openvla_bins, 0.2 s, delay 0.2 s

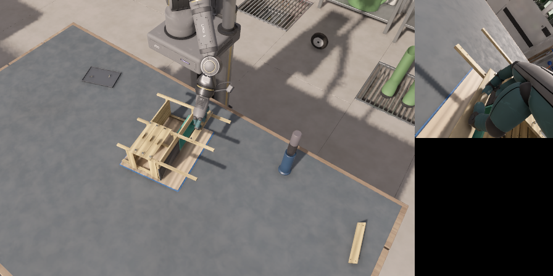R -22 -46 1283, -2 60 80, -43 72 -55, 5, tips 15 27 90, 15 52 91, 6 38 53. Base. Camera 1138, 1 -59 -81

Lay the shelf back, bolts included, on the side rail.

128 128 128 128 127 128 0 128 128 128 128 128 128 128 128 128 128 128 128
